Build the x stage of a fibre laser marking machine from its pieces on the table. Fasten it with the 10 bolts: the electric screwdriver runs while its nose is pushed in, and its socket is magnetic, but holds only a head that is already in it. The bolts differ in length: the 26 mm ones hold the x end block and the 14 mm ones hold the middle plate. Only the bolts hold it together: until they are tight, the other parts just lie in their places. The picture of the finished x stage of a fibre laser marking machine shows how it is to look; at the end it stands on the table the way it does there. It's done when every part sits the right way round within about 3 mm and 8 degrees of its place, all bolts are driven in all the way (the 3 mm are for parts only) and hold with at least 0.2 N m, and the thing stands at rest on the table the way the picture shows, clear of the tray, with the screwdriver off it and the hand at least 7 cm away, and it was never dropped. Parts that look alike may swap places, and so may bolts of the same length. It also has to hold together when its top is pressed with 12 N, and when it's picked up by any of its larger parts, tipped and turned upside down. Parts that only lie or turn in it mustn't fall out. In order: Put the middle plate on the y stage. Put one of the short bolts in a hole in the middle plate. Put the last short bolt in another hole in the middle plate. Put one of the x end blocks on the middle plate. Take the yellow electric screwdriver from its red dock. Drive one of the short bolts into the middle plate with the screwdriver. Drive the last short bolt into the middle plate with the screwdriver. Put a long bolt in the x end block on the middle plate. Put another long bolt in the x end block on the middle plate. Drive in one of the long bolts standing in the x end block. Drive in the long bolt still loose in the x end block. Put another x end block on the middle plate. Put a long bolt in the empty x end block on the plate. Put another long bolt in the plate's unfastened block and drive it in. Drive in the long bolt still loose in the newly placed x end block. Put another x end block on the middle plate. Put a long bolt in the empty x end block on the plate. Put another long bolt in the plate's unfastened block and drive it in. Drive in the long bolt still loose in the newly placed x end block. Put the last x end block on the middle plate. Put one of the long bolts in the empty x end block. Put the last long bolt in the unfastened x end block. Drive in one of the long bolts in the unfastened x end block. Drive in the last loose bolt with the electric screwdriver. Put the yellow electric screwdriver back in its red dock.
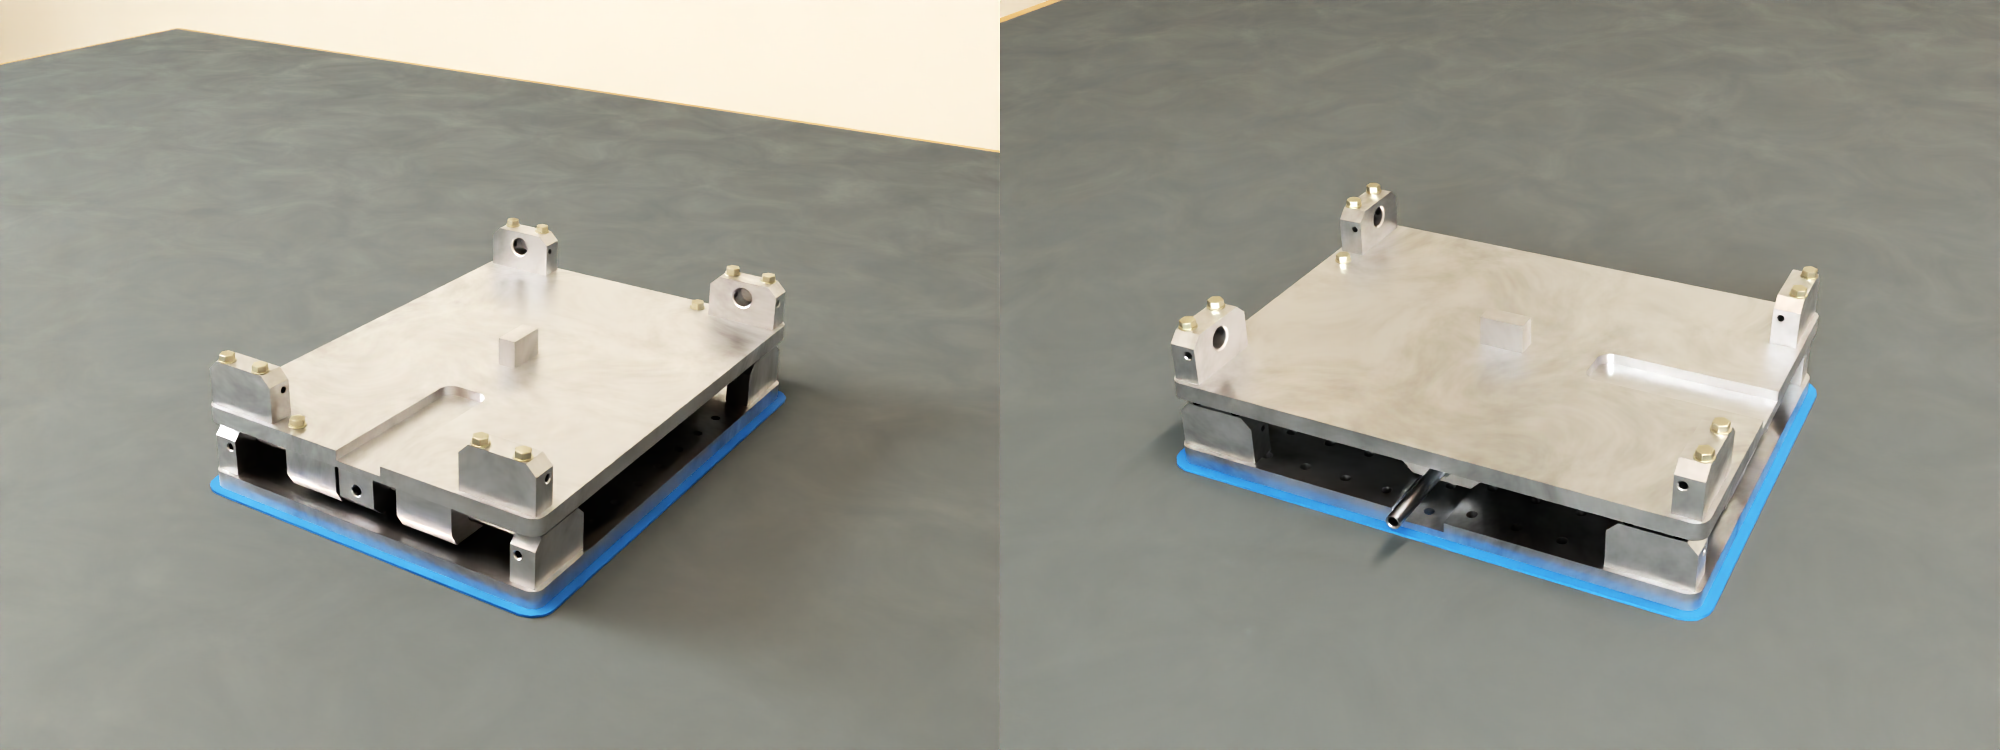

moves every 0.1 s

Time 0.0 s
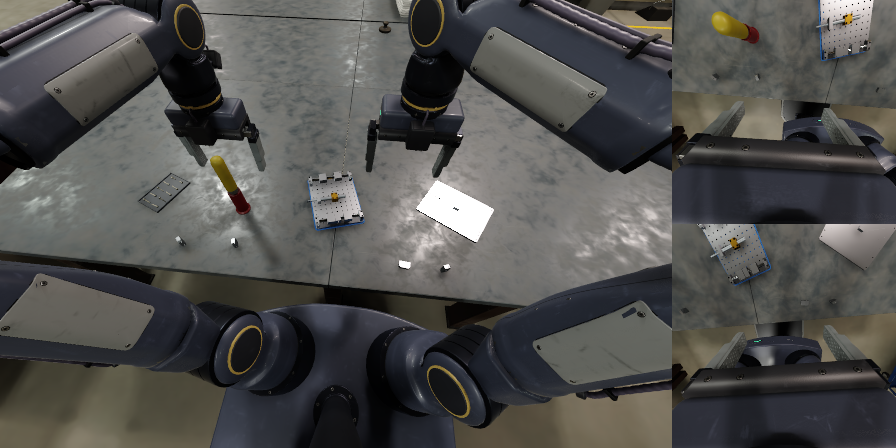C559 R531586329500600499599500488110e573531263 L449591338500600499599500488110e424532264

R500499499 L500499499
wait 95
R502501500500501500460 L501501500501500500460
R509503503500505500460 L505507504502498500460
R517507508500510500460 L509514508503495500460
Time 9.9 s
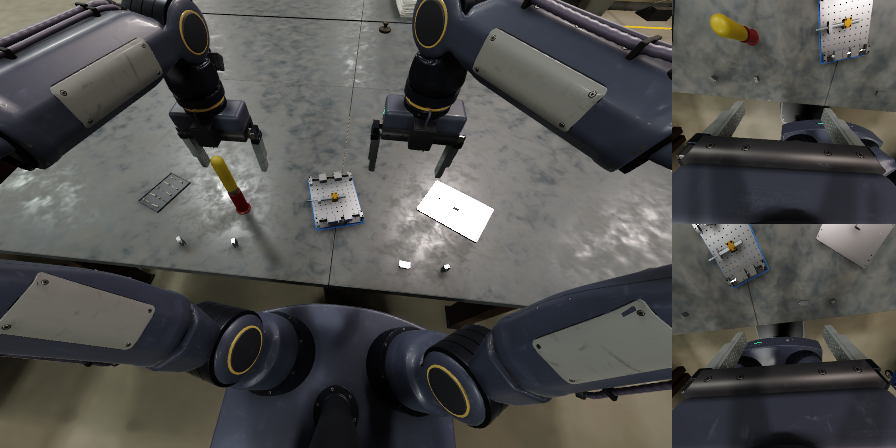C559 R533587330500600499599500484107e573531263 L451594340500600501600500490110e424532265

R524512512500515500500 L513525513504493500500
R529516514500519500460 L514534515506492500460
R532517515501520500460 L515542516506492500460
R532518516501520500460 L514546516506491500460
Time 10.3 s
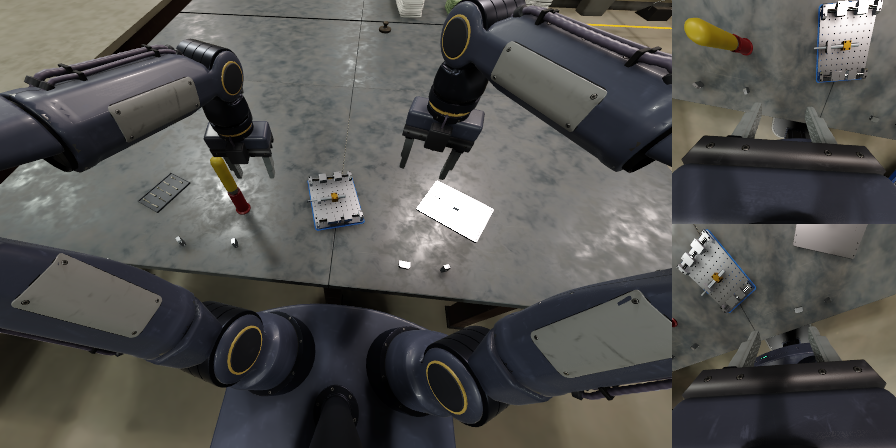C559 R546594337500600500591500458061e575531264 L457609346499600508600501502054e426532271

R532519516500520500460 L512545514507491500462
R532520516500519500471 L510539511507492500500
R532521515501520500500 L507530507505494500500
R531521514501520500500 L505520504504495500500
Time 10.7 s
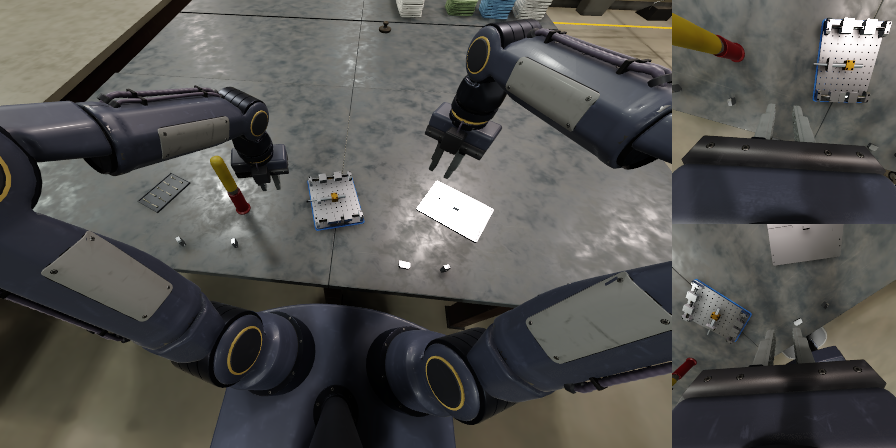C559 R559603343499600500575500434024e576532267 L460624351498599515599500513023e428533278

R528522514500519500500 L502509502
R528524514500520499500
R527524513500519499500
R527523513501519500500
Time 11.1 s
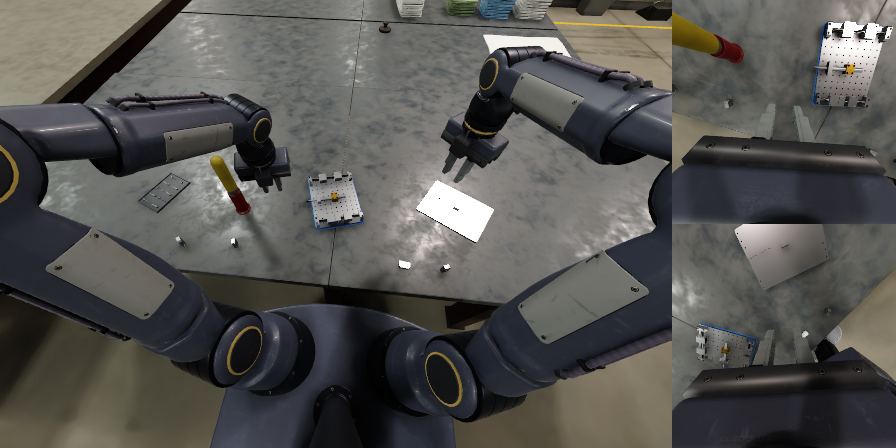C559 R571613349500600499553499415024e576534273 L460626351497599517599500514023e429533279

R528524513501520500500
R528526513501520500500
R528528513500520500500
R527529512500519500500
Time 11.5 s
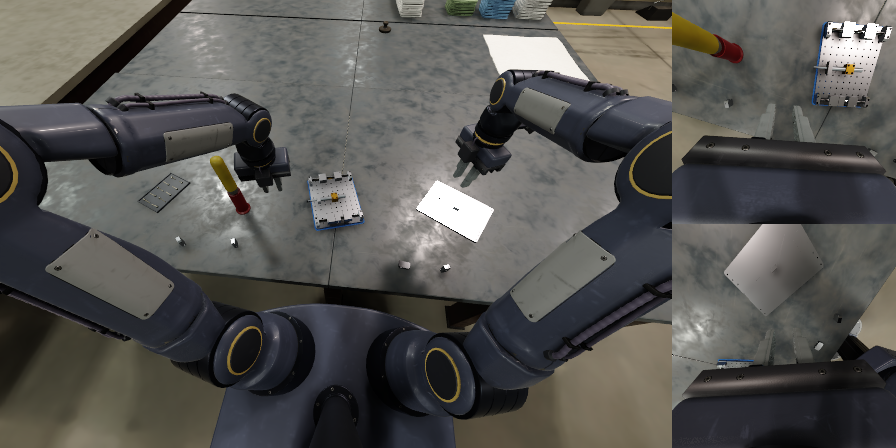C559 R582624355499600499526500403024e577537281 L460626351497599517599500514023e428533279

R525529512500519499500
R523531512501520499500
R522532511501520500500
R520533510501519500500
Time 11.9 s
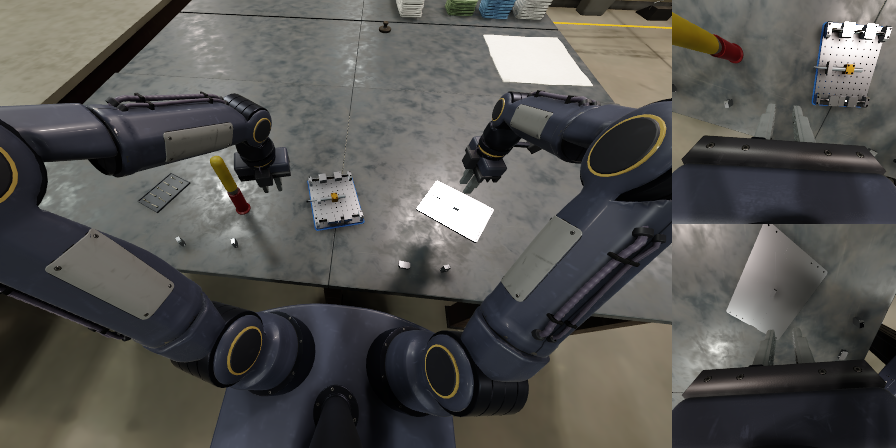C559 R592638360500600500497499400024e578543290 L460626351497599517599500514023e428533279

R518535509500520500500
R514535508500519500500
R512537506501519500500
R510537505501520499500
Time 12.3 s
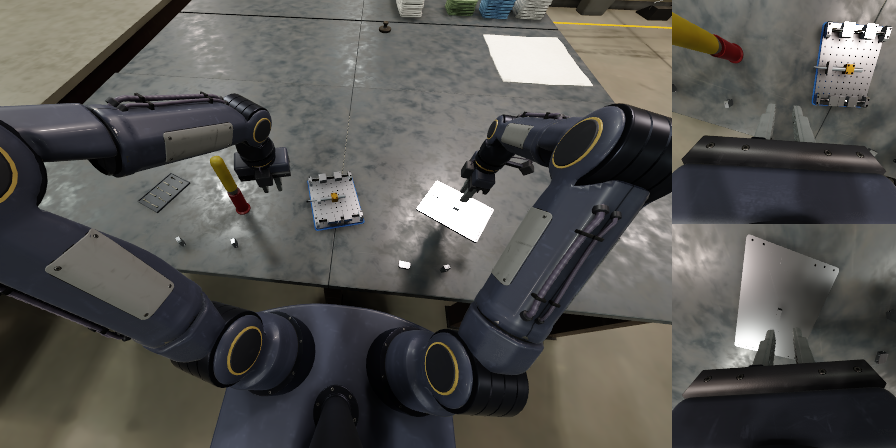C559 R598654363500600500469500405024e579550300 L460626351497599517599500514023e428533279

R507534503500520499500
R503529501500519500500
R502521500501520500500
R501512499501518500500
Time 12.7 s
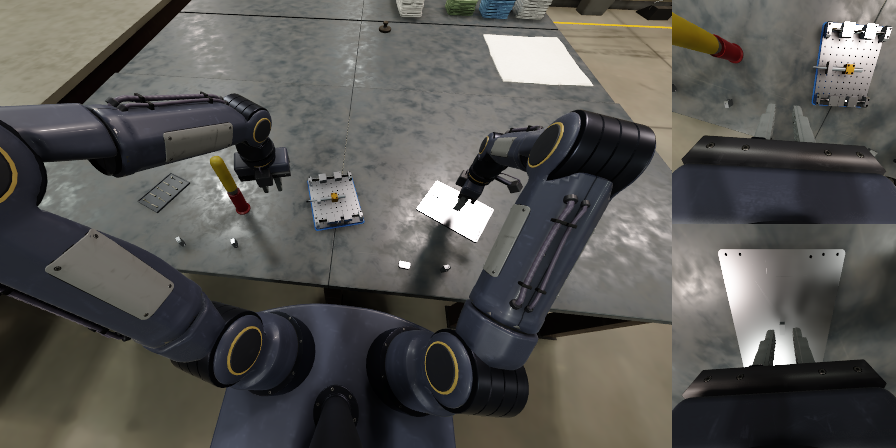C559 R600665364500600500443500418024e579557307 L460626351497599517599500514023e428533279

R500506499500510500500
R500503499
hold
hold
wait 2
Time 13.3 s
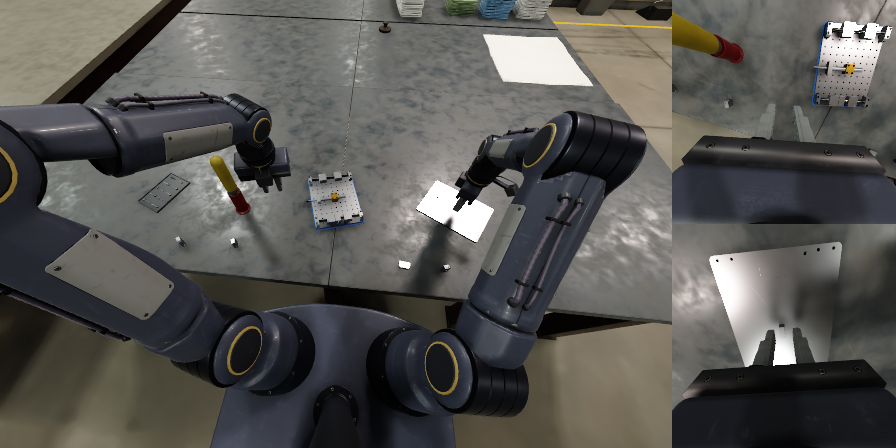C559 R600666364500600499438499421024e578558308 L460626351497599517599500514023e428533279

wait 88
R500500499
R501501500
R501504500
R500506499
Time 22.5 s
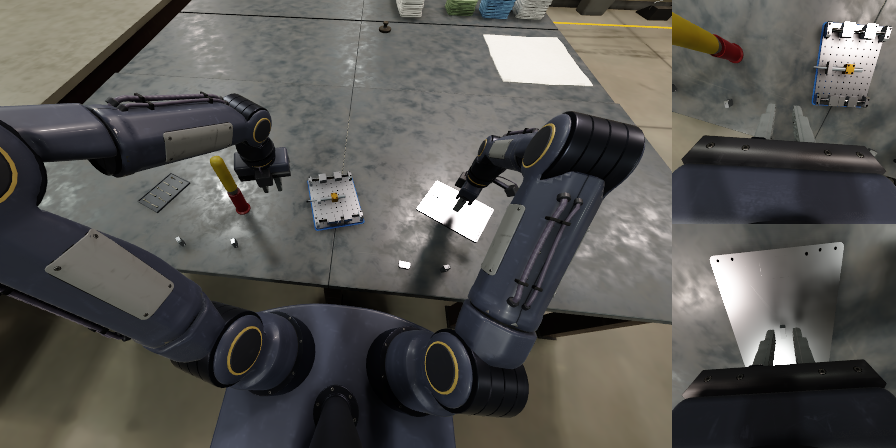C559 R600667364500600499439499421024e578558309 L460626351497599517599500514023e428533279

R500506499
R500505500501500500500
R500503500
R500502499
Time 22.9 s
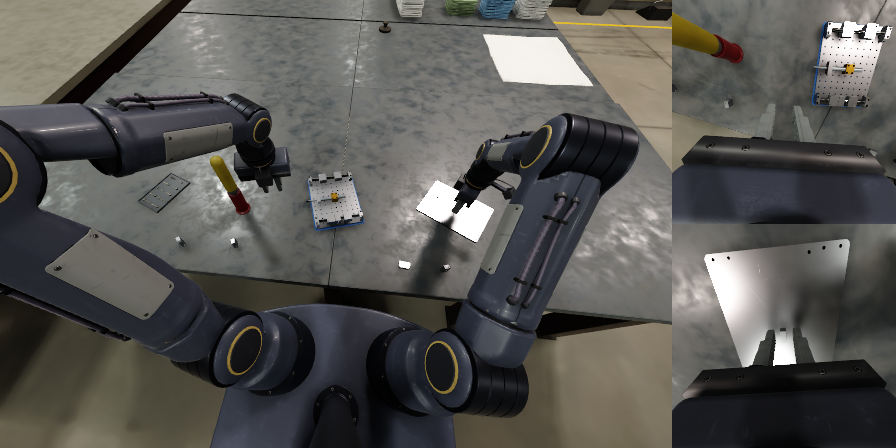C559 R601670364500600500439500421024e579559309 L460626351497599517599500514023e428533279

hold
hold
R500499500500500500476
hold
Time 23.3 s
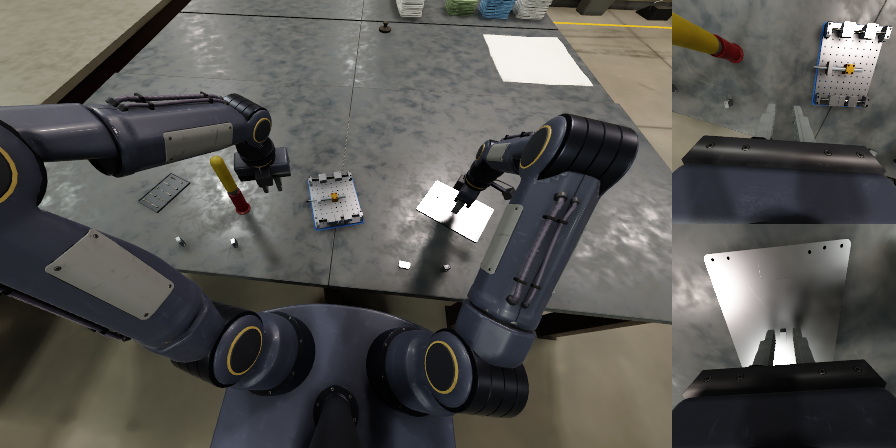C559 R601670364500600500439500421024e579560310 L460626351497599517599500514023e428533279

hold
hold
hold
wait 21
R498496499500498500500
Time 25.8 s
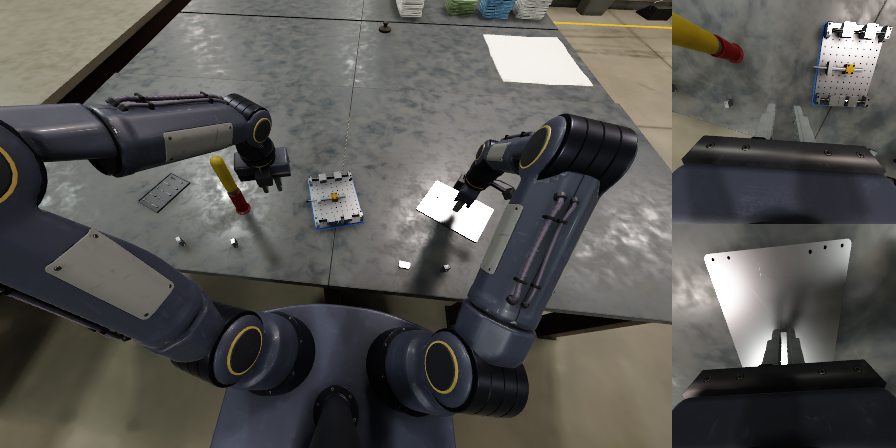C559 R601670364500600500439500421008e579560310 L460626351497599517599500514023e428533279

R496489499500494500500
R490482501500489499500
R481479502501484499500
R472483502500481500500
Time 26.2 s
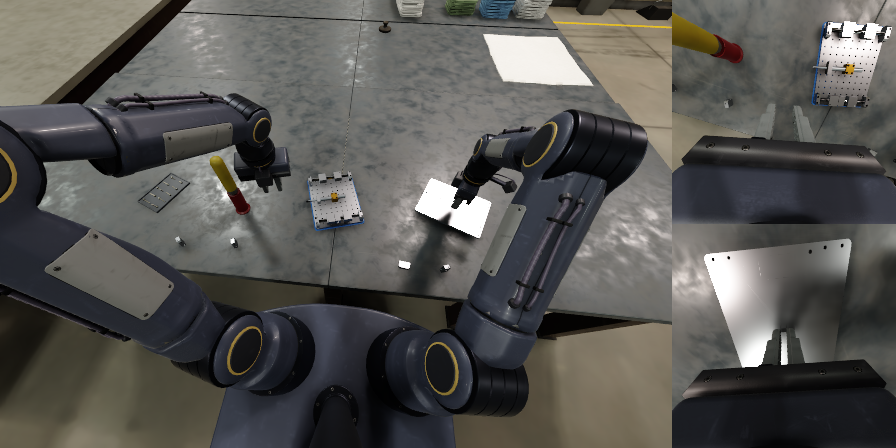C559 R596665365501600500452500413008e577556307 L460626351497599517599500514023e428533279

R470488502500481500500
R469491501500481500500
R469491501500481500500
R468491502500481500500
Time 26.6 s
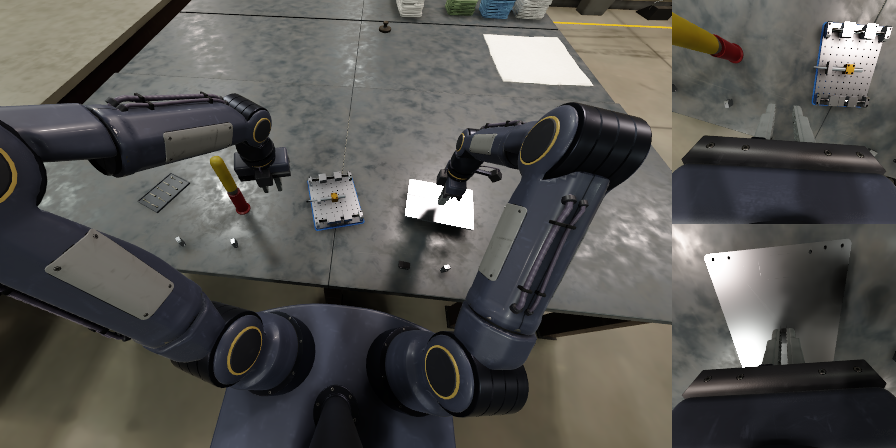C559 R583662366500600500478500402008e573553306 L460626351497599517599500514023e428533279

R469492503500481500500
R468493504500480501500
R468493503500481501500e495499501
R467493503501481500500
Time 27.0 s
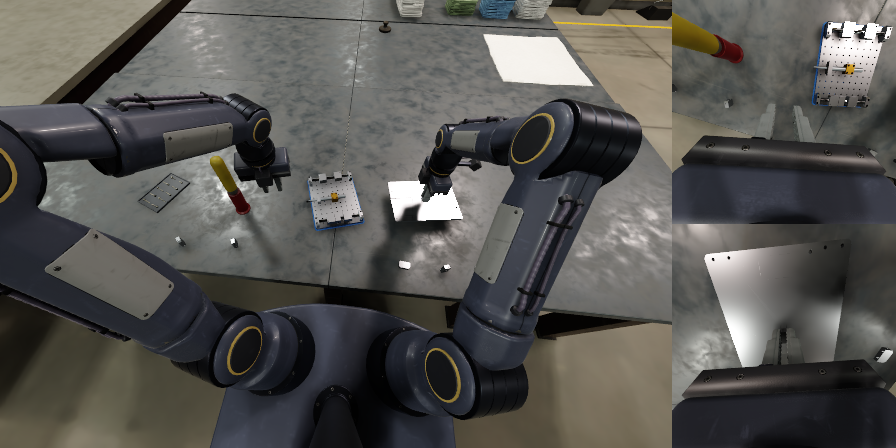C559 R570660368500600499507499400008e570552306 L460626351497599517599500514023e428533279

R467494502501481500500
R467495502500481500500
R469495502500481500500
R468495503500480500500
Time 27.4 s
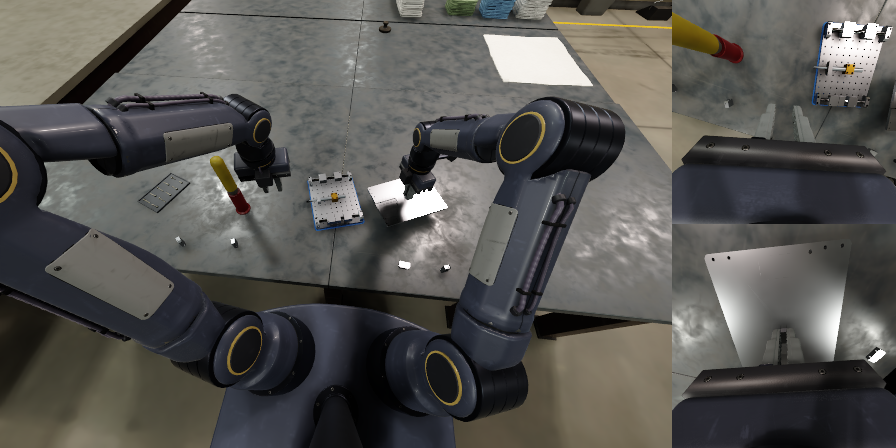C559 R556658369500600500536500407008e565552307 L460626351497599517599500514023e428533279

R469495503500481500500
R468496503500481500500
R468496502500481500500
R469495502501481501500
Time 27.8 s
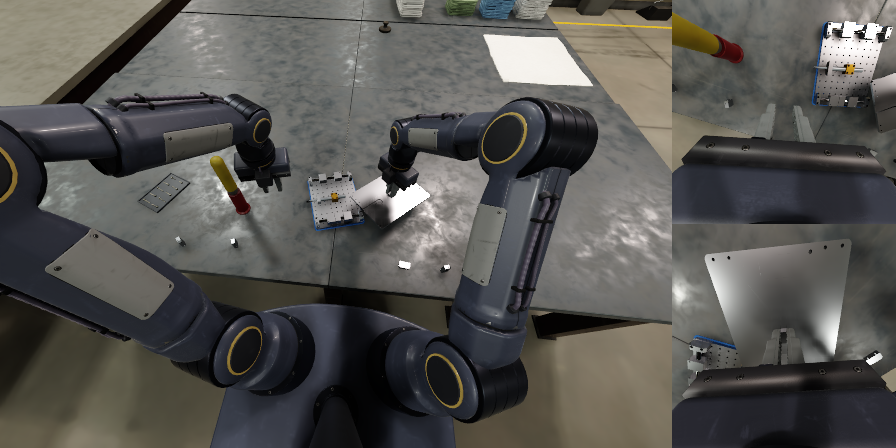C559 R545658370501600499558499419008e561553309 L460626351497599517599500514023e429533279

R470495502501481501500
R470496502500481500500
R469496503500481500500
R468497503500481500500
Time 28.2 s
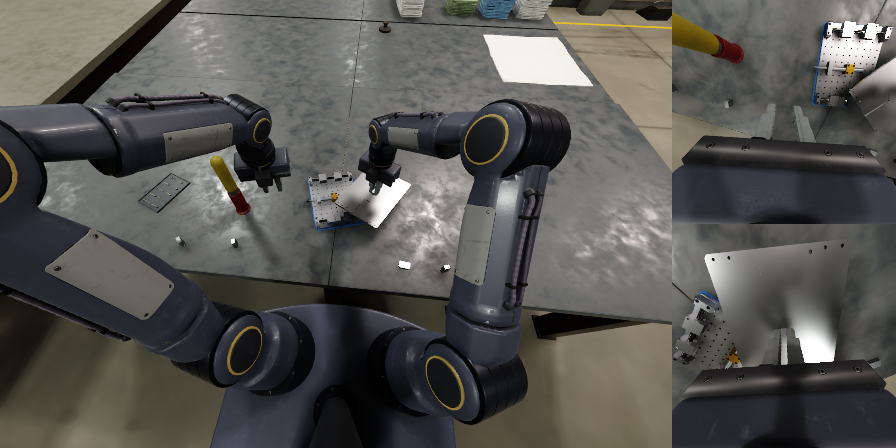C559 R530657372500600500581500441008e556556311 L460626351497599517599500514023e429533279

R468496503501481500500
R467496503501481500500
R467496503500481500500
R467498503500480500500
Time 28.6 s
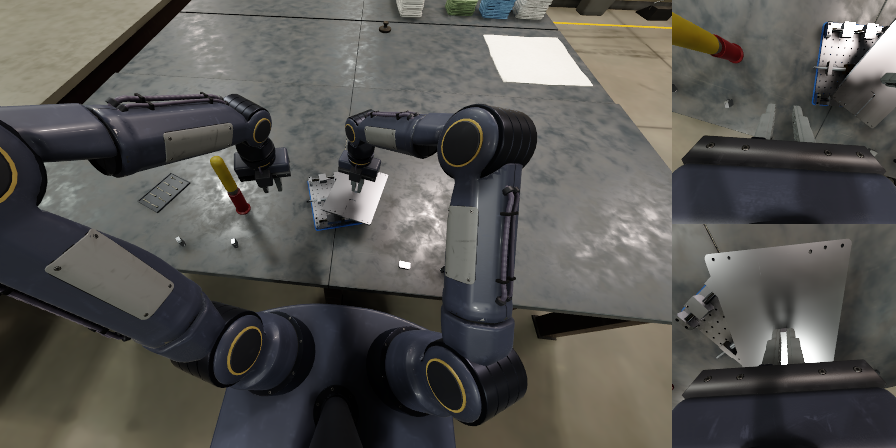C559 R516656374500600500594499467008e550559314 L460626351497599517599500514023e429533279

R469499503500481501500
R470500502500481501500
R472502502501481500500e488515509
R476505501501481500500
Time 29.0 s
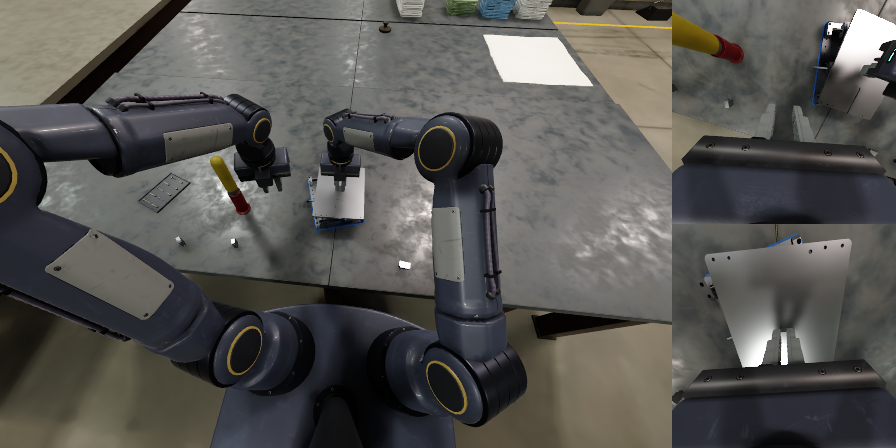C559 R503657376500600500600500495008e544564318 L461626351497599517599500514023e429533279

R488506500500482501500
R497505499500485501500
R502503500501491500500
R502501499
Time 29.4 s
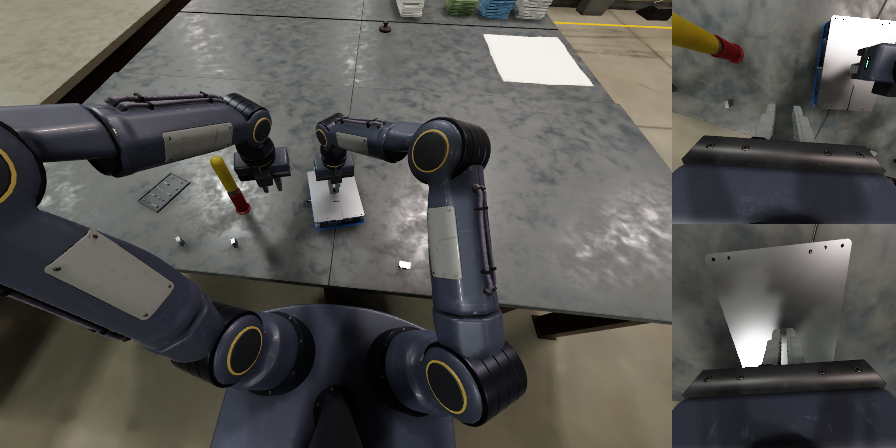C559 R499660376500600500599500517008e543567320 L461626351497599517599500514023e429533279

R501499499500500500500
hold
hold
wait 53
R501499499500499500500
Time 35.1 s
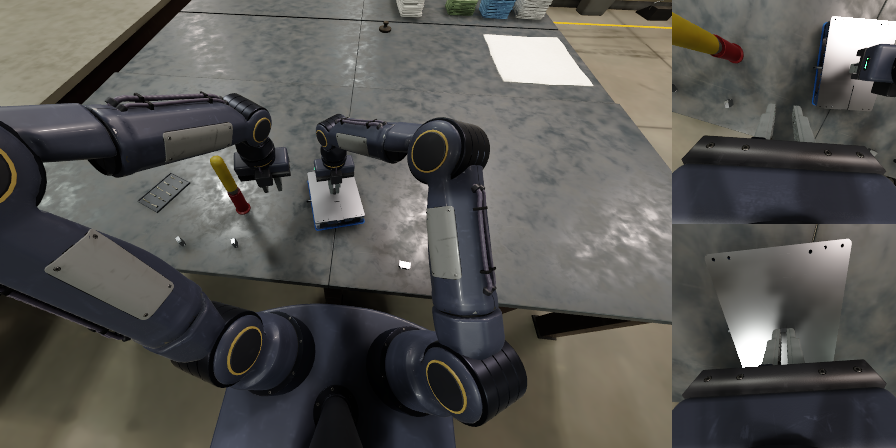C559 R500661376500600500599500517008e543567320 L461626351497599517599500514023e429533279

R501500499
R501500500
R500500500500500501500
R501500499
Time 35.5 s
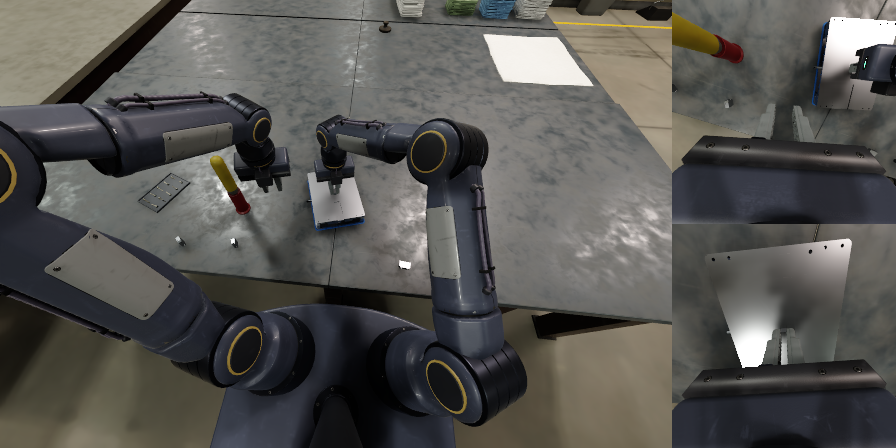C559 R500662376500600500598500518008e543568320 L461626351497599517599500514023e429533279

R501501499
R501500499
R500500499
R500498499
R500497498
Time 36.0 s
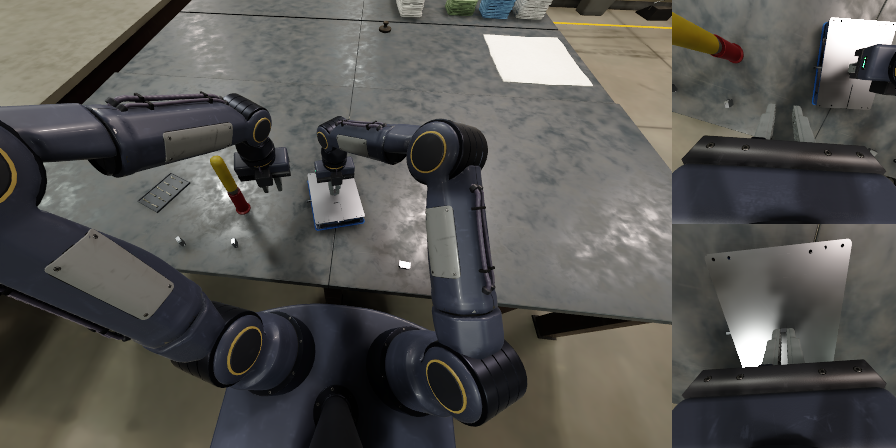C559 R500662376500600500598500518008e543569321 L461626351497599517599500514023e429533279

hold
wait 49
R501499499500500500514
hold
hold
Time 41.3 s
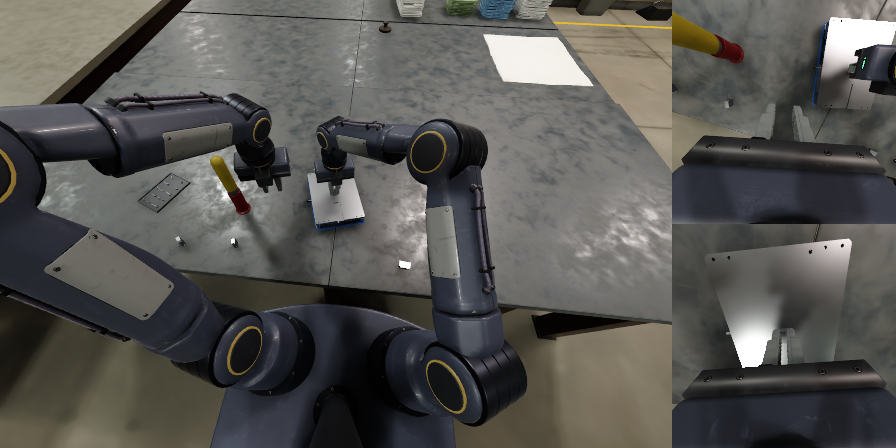C559 R500662376500600500598500517011e543569320 L461626351497599517599500514023e429533279

hold
hold
hold
hold
hold
hold
hold
R500499499
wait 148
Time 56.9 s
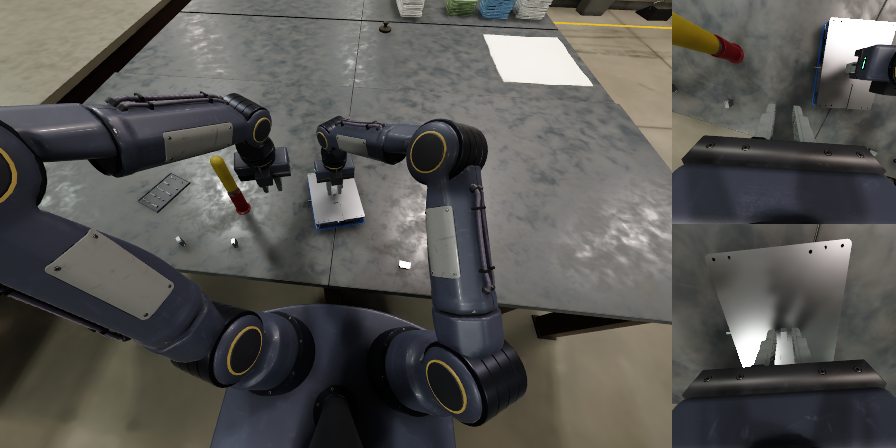C559 R500662376500600500598500517022e543569321 L461626351497599517599500514023e429533279

R501492499500499500500 L496499494498500500500
R501483499501498500500 L490499487497500500500
R500471499503497501500 L485499482495500499500
R500461498504496501505 L483498481493500499500
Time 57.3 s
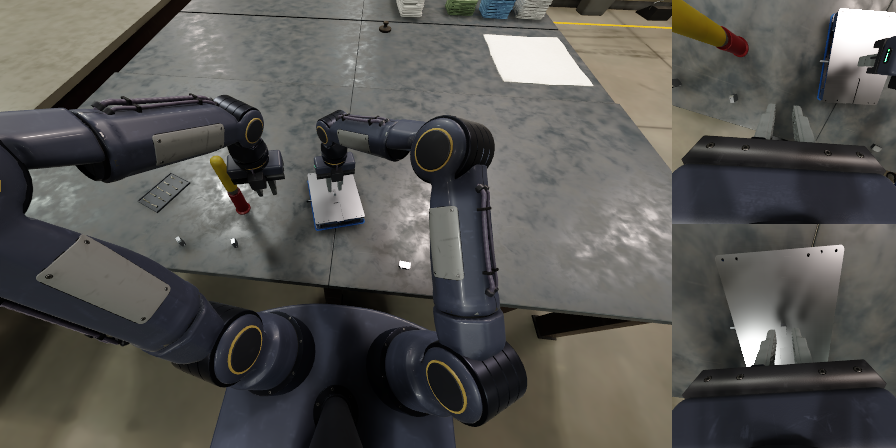C559 R500656376499600502598500520022e544565318 L457626347498599513599500514023e427532276

R501455498504496501500 L483498481493500499500
R502454497503496501500 L482498481493500499500
R503454496503495501500 L483498481493500499500
R504457496504495501497 L485499484495500499500
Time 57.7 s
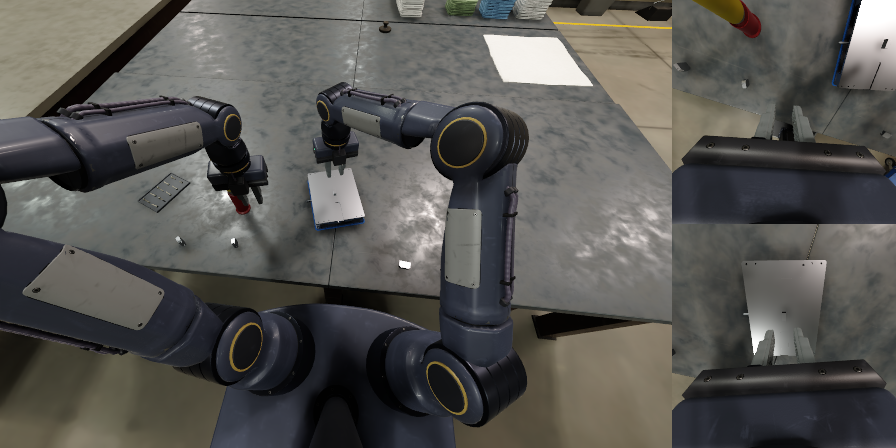C559 R500637376497600507596501526027e548556312 L449625339500600502599500514023e425532271

R503465497504496501500 L490499489497500500500
R502475497
R501485498501499500500
hold
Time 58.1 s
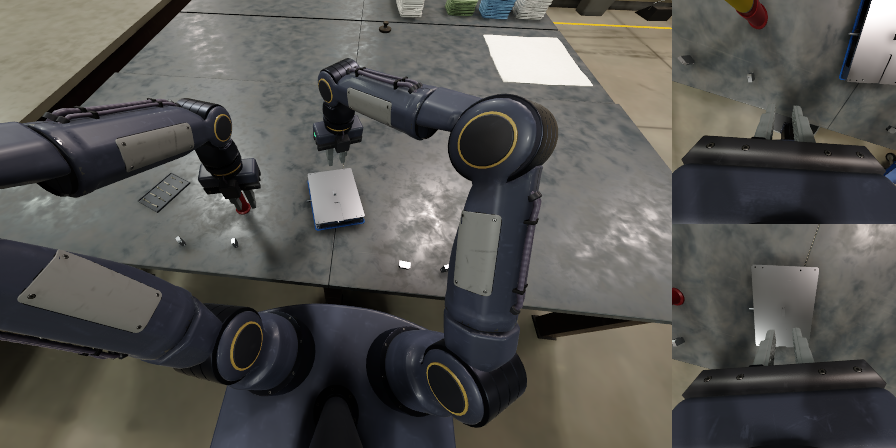C559 R501626375496599510595500530024e550551307 L446625337500600500599500514023e425532270

hold
hold
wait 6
B500502500
B500507500
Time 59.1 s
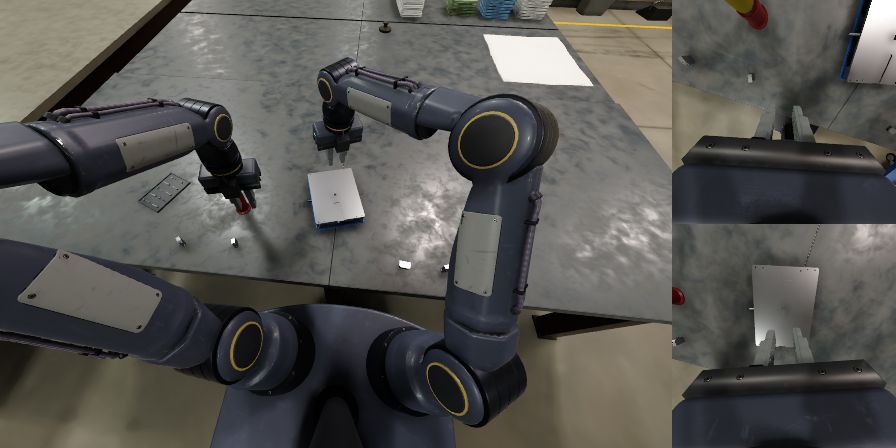C559 R501626375496599511595500530024e550551307 L446625337500600500599500514023e425532270

B500514500
B500522500
L499500499 B501529500
B501537500
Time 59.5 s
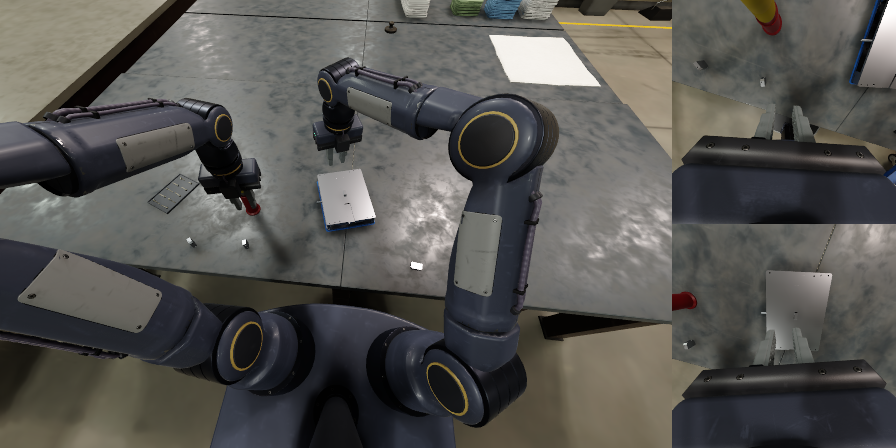C559 R501626375496599511595500530024e551551307 L446625337500600500599500514023e426532269

B501544500
B500550500
B500554500
B501561499
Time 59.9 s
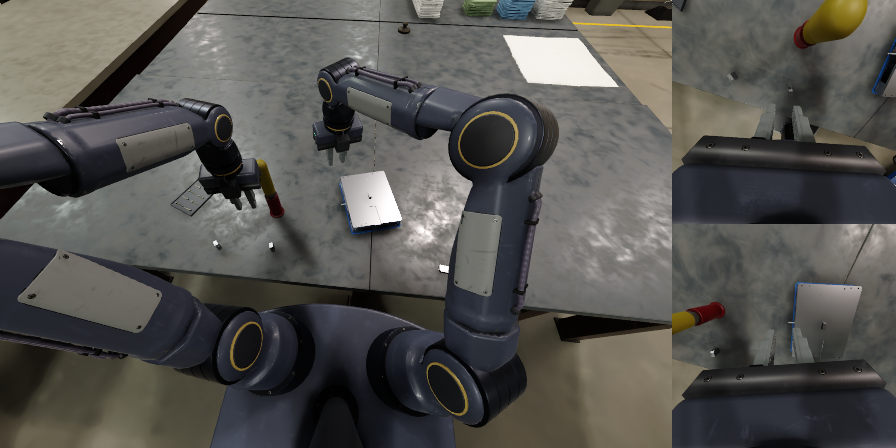C559 R501626375496599511595500530024e553551307 L446625337500600500599500514023e428532269

B501564500
B501567500
R500499499 B501570500
B501572500
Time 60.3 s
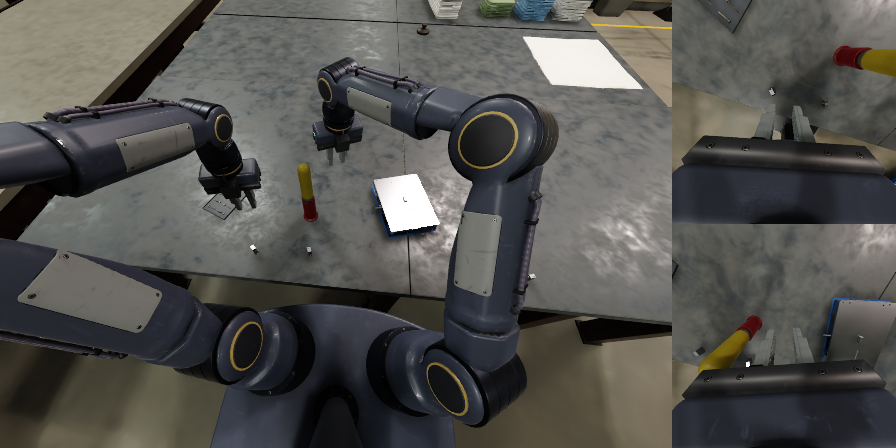C559 R501626375496599511595500530024e550551307 L446625337500600500599500514023e425532270

B501573500
B501572500
B501574499
B501573499
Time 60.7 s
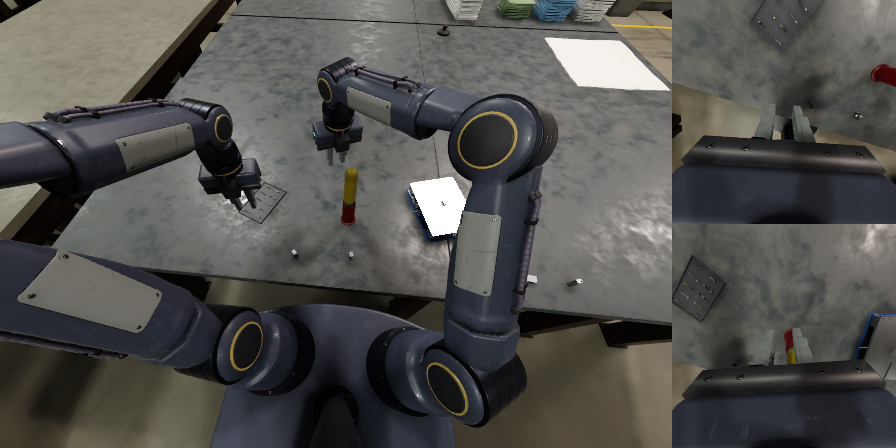C559 R501626375496599511595500530024e554551307 L446625337500600500599500514023e429532269

B501570500
B501567500
B501562500
B500557500
